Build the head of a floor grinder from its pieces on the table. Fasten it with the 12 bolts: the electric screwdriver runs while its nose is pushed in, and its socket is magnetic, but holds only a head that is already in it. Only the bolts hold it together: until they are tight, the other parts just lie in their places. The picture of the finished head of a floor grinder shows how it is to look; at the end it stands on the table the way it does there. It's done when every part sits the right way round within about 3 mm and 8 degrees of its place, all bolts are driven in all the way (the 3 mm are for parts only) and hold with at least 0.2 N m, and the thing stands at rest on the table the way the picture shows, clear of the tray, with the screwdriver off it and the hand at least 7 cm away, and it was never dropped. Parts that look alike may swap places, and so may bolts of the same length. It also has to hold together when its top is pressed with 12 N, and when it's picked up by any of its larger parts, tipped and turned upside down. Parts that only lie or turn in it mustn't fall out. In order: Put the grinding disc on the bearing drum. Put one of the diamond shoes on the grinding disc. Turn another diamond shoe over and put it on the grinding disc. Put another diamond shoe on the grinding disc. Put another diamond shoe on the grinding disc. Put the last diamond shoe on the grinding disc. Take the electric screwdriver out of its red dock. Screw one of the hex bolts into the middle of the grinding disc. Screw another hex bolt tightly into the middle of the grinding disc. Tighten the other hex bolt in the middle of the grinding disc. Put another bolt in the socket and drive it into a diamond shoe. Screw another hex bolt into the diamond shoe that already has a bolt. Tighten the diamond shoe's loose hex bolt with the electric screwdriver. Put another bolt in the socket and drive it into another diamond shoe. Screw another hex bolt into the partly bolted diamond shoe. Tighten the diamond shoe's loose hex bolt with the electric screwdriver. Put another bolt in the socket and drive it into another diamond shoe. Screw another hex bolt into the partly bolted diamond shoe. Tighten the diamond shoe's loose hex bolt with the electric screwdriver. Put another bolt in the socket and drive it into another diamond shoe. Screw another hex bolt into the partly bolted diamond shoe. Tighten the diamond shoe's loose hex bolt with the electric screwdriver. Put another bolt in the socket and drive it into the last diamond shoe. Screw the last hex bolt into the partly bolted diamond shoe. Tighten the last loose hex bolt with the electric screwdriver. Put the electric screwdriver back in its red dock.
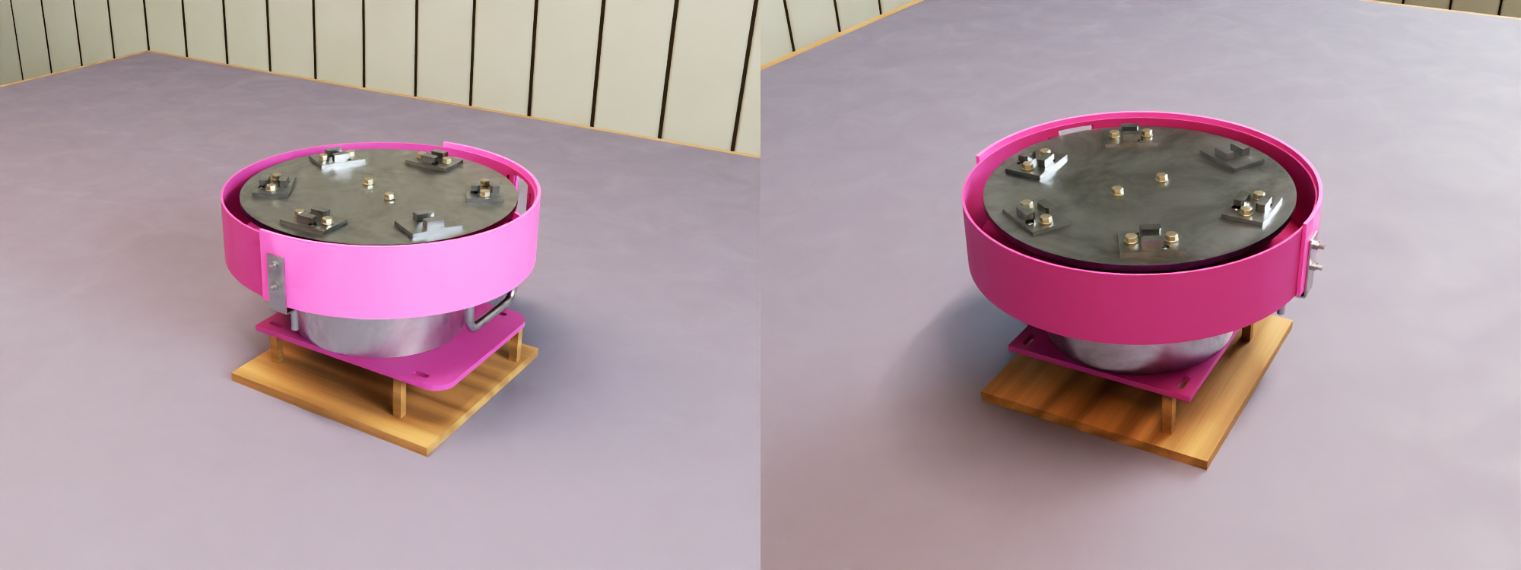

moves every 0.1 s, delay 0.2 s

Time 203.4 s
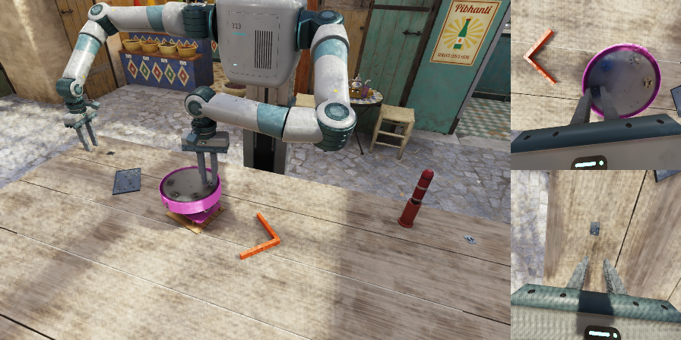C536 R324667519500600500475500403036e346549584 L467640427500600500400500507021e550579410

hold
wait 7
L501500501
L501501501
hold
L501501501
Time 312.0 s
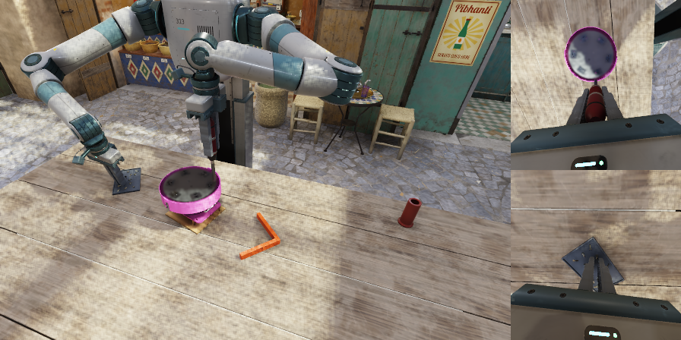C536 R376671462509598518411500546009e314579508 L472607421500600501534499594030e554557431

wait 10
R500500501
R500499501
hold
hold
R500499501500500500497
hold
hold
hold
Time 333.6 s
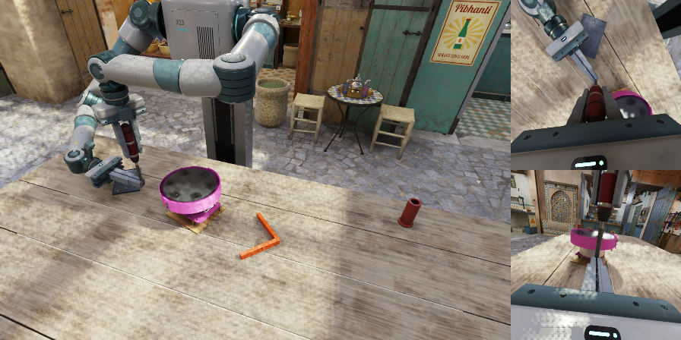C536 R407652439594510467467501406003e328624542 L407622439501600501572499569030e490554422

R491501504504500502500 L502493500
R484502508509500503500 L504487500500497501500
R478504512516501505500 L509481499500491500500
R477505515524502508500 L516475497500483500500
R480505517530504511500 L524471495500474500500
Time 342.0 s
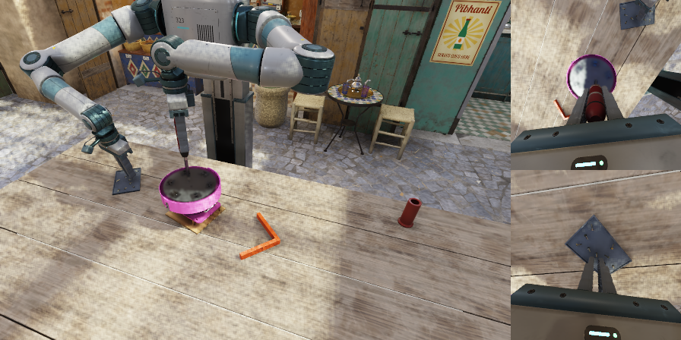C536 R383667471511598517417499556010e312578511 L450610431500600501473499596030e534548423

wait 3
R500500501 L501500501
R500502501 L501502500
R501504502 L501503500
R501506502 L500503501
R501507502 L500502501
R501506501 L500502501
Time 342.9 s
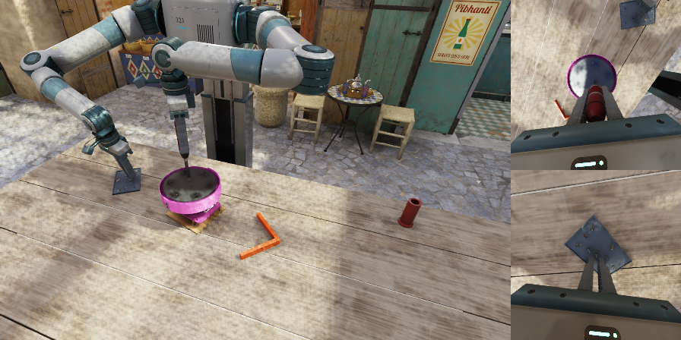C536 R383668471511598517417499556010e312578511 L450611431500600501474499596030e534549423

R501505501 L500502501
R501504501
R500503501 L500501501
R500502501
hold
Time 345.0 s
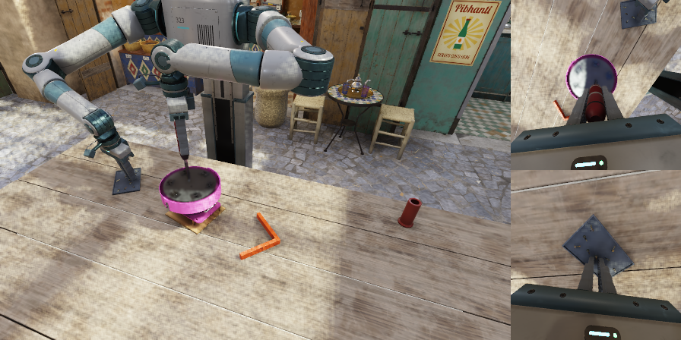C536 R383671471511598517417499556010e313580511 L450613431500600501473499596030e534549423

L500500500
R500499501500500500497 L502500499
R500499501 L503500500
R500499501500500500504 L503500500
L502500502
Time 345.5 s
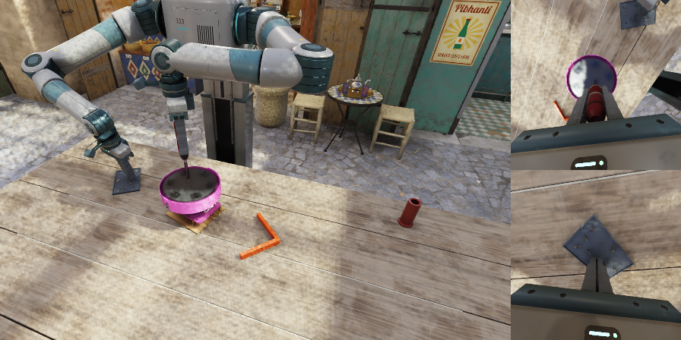C536 R383671471511598517417499556002e313579510 L449613431500600501474499596030e534548423

L501498503
L500498503
L499498503500500499500
L499498501
L499498500
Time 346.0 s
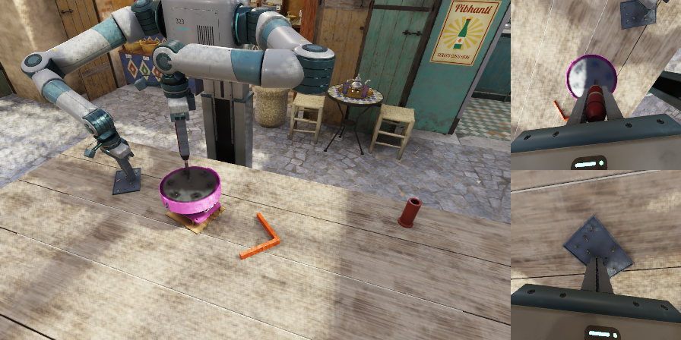C536 R383671471511598517417499556003e313579510 L450613431499600501473499596030e535548423

hold
L501498501
L501499501
hold
hold
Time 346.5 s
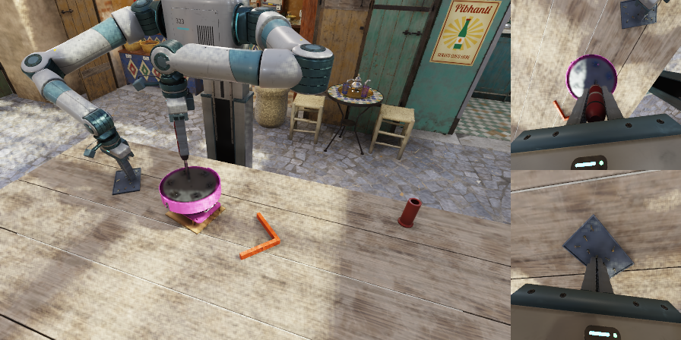C536 R383671471511598517417499556003e313579510 L449613431500600501473499596030e534548423

hold
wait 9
L501499502
L501501502
L501502502
L501502501
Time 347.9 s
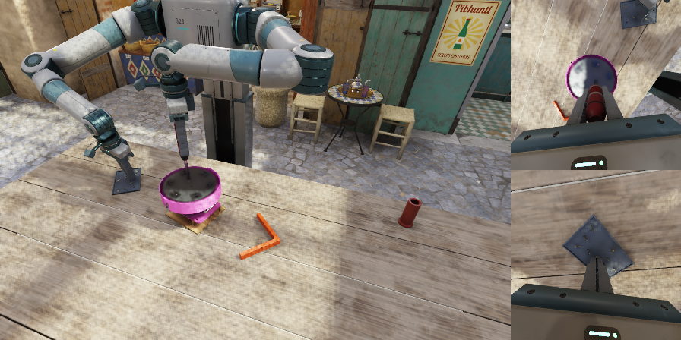C536 R383671471511598517417499556003e313579510 L450613431500600501473499596030e534549423

L501501501
L501500500
hold
L502501501
hold
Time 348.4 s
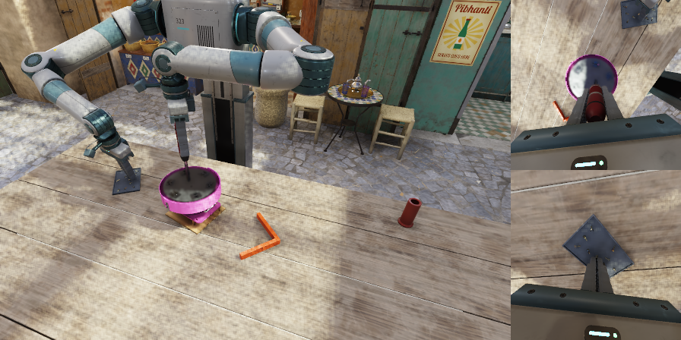C536 R383671471511598517417499556003e313579510 L450614431500600501473499596030e534549423

L502500503
L501500503
L500500503
L499500501
L500500501
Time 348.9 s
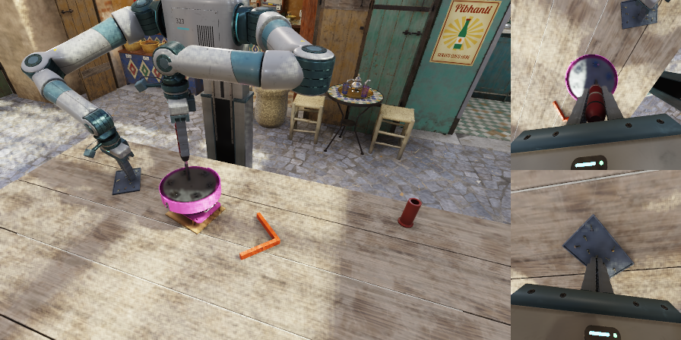C536 R383671471511598517417499556003e313579510 L450614431499600500473499596030e535549423

L501501500
L501501501
hold
L501502502
hold
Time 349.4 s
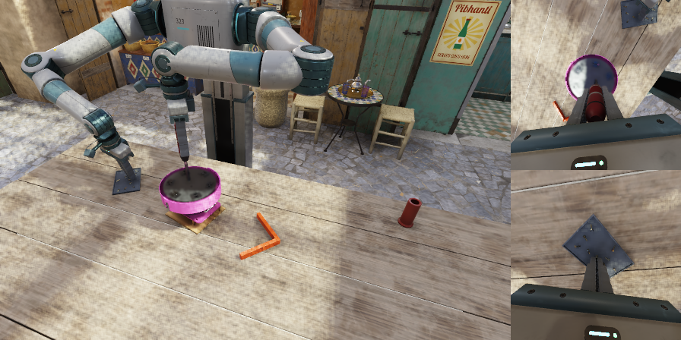C536 R383671471511598517417499556003e313579510 L450614431500600501473499596030e534549423

hold
hold
hold
L501501501
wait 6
L501500501
L501498500
hold
hold
hold
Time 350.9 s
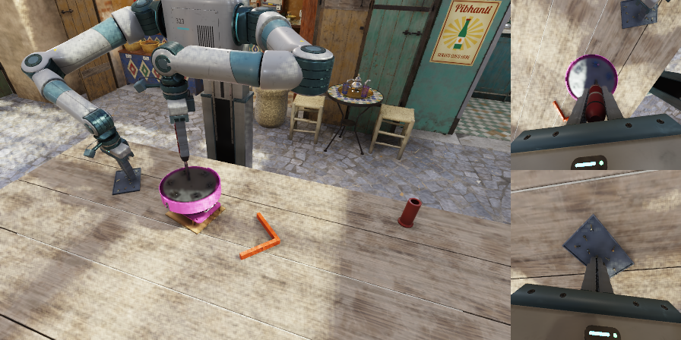C536 R383671471511598517417499556003e313579510 L450614431500600501473499596030e534549423

L501500501
hold
L501501501
hold
hold
hold
L501501501
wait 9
R500496500 L501501501
R501493500499499499500 L501502501
R502487499498496496500
R504482497496493493500
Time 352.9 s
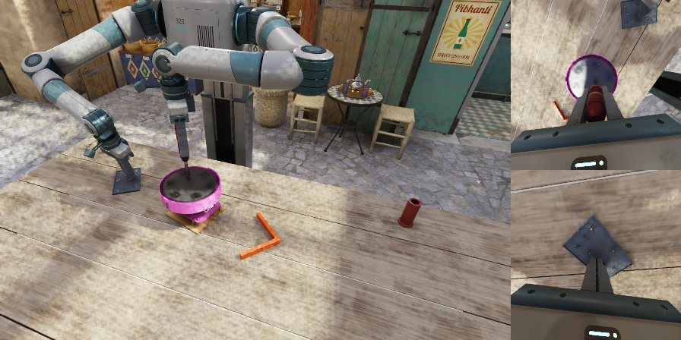C536 R383671471511598517417499556003e313579510 L450614431500600501473499596030e534549423

R506478493492487488500 L500502501
R510478490488482483500
R513479487484477478500 L500503501
R515481484481474476500
R515482482477472476500 L501503501
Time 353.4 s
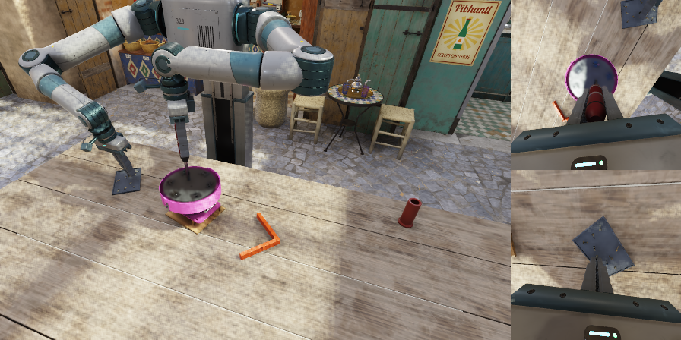C536 R386663469523597510411517541003e307576517 L450614431500600501473499596030e534549423

R516482482474472476500
R516482482472473477500
R516481482470474477500
R515482481468476479500
R515483481467477480500
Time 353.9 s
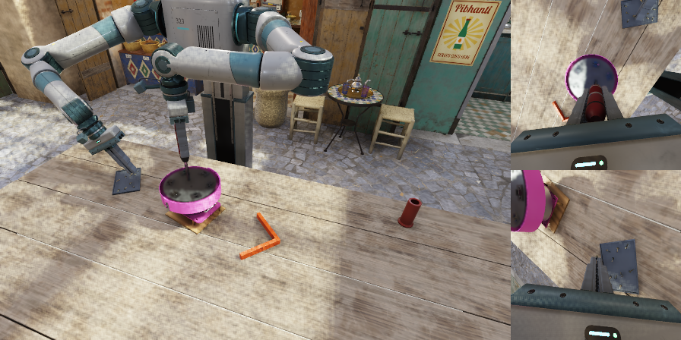C536 R391657462550586496414550499003e303578527 L450615431500600501473499596030e534550423

R513486480465479481500 L501503501
R513490479463481481500
R512494478462483482500
R512496477461485483500
R512497477459487484500
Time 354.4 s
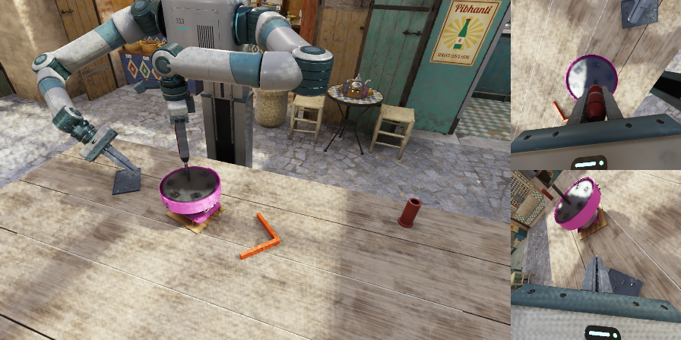C536 R397651454576563482438559447003e303588537 L449615431500600501473499596030e534550423

R512497477458489485500
R512498479460492486500
R513500481463494488500
R515502485470497490500
R516504489477498493500
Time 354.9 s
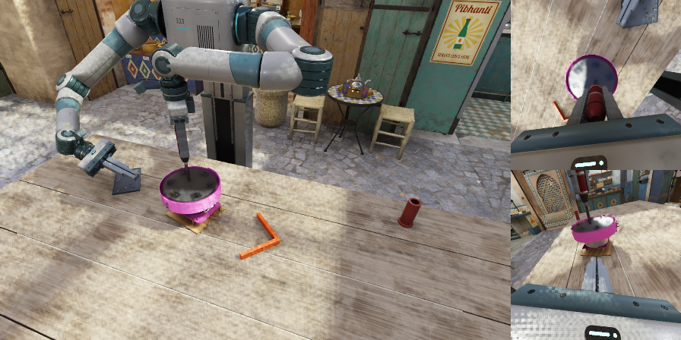C536 R402650444591530471462528412003e315609543 L449615431500600501473499596030e534550423

R514505492485499495500
R511504495490500497500
R507502497 L501502501
hold
hold
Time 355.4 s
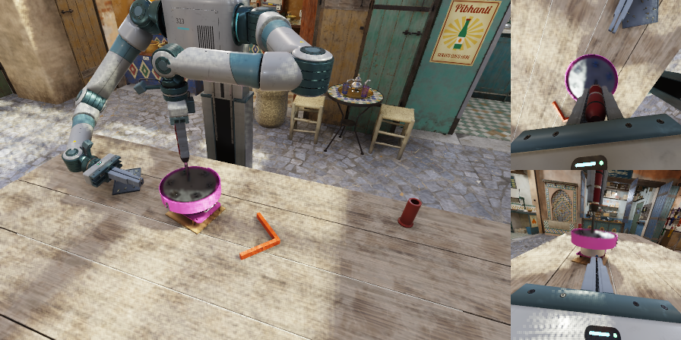C536 R407651439594511468467503406003e328622542 L449615431500600501473499596030e534550423

R501500501
hold
hold
hold
hold
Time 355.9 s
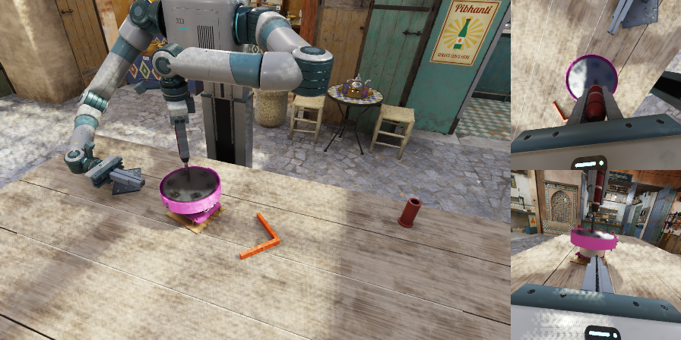C536 R408652439594510467467501406003e329623542 L450615431500600501473499596030e534550423

hold
hold
hold
L501500501
L501498501
L500493501500499500500
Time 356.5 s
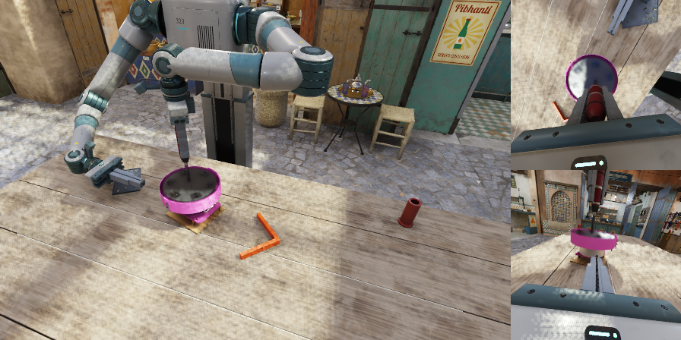C536 R408652439594510467467501406003e329623542 L450615431500600501473499596030e534550423

L498489501500498500500
L490485503500494500500
L480482505500488500500
L466485509500479500500
L452489510500472500500
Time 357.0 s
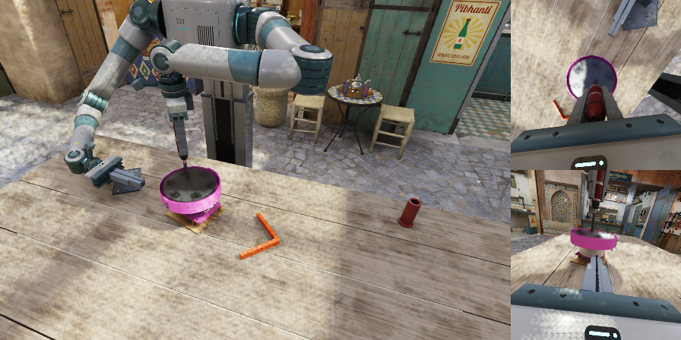C536 R408652439594510467467501406003e329623542 L448612431500600501470499595030e533549423

L443492512499466500500
L440494513499462500500
L443495514499460501500
L449495514499459501500
L456497513499459501500
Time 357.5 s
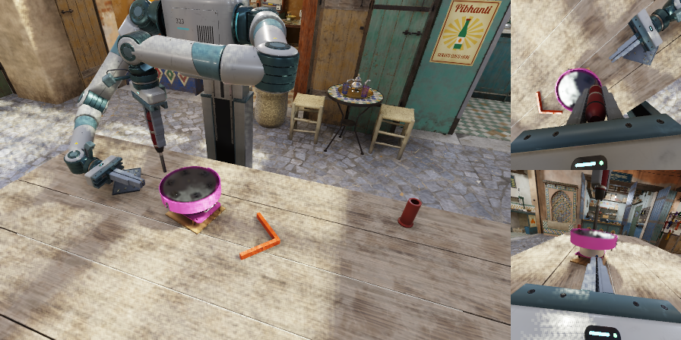C536 R408652439594510467467501406003e329623542 L428609435501600501432500574030e513547420

L463499511500459501500
L470505509500462501500
L477512507500468501500
L485518506500477500500
L493521504500485500500
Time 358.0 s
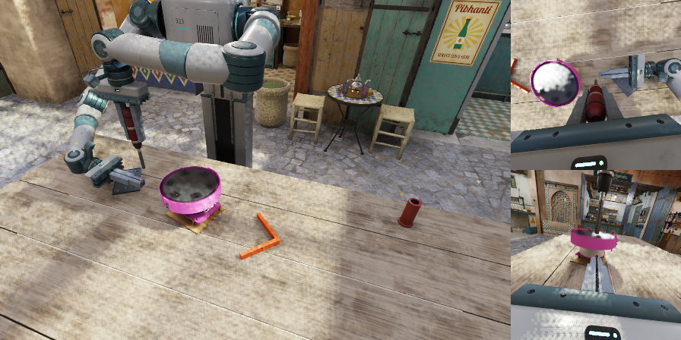C536 R408652439594510467467501406003e329623542 L410610440500600500402500521030e493548421

L498519503
L501514501
L501507501
hold
hold
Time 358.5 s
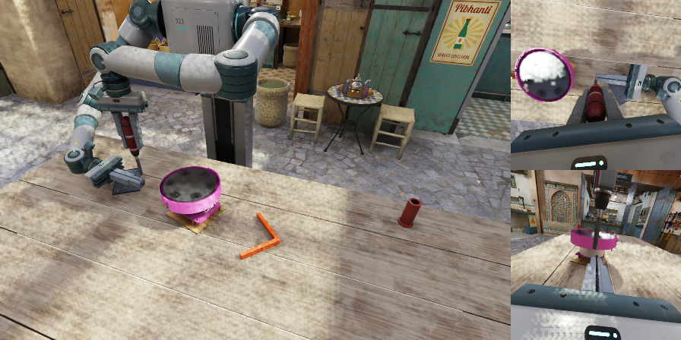C536 R408652439594510467467501406003e329623542 L408617441500600500400500508030e491553422

L501499501
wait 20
L501499499
L500500496
L500502495
L500503496
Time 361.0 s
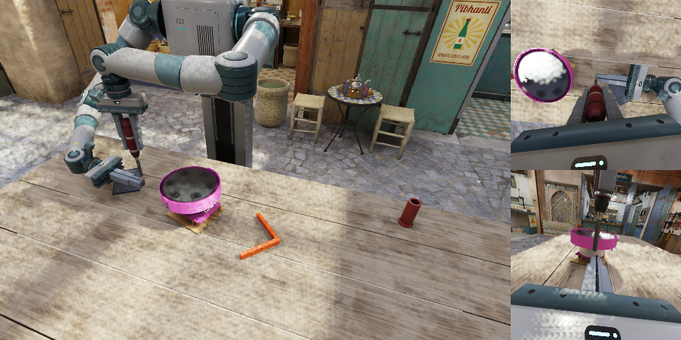C536 R408652439594510467467501406003e329623542 L408618441500600500400500508030e490553422

L501503498
L501503500e500500500
L501503501
L501502501
L501503501500504500500
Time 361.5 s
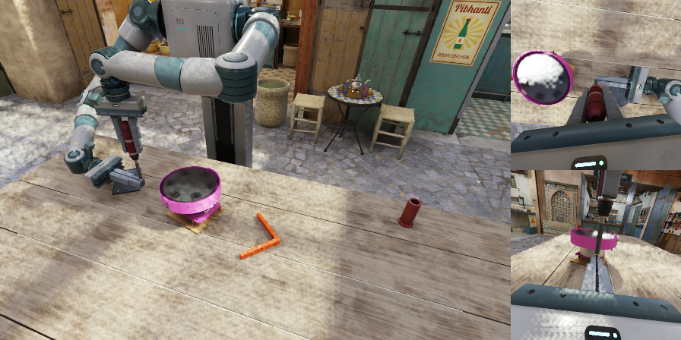C536 R408652439594510467467501406003e329623542 L407620439500600501400500508030e491554422

L501503501500515500500
L502503500500525500500
L502501500500533500500
L502500500500535500500
L502500500500536500500
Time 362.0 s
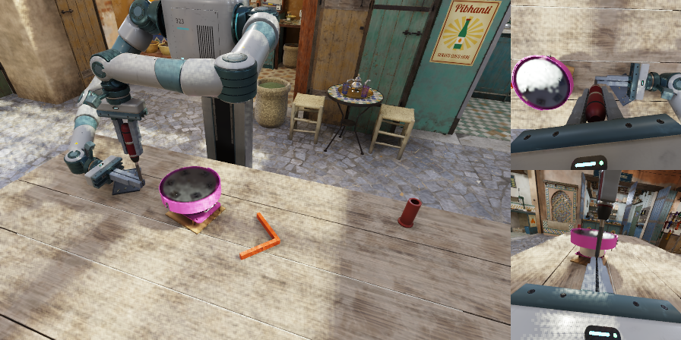C536 R408652439594510467467501406003e329623542 L407621439500600501403500526030e491554422

L502500501500536500500
L502500501500537500500
L502500501500537500500
L502500501500537500500
L501500501500536500500
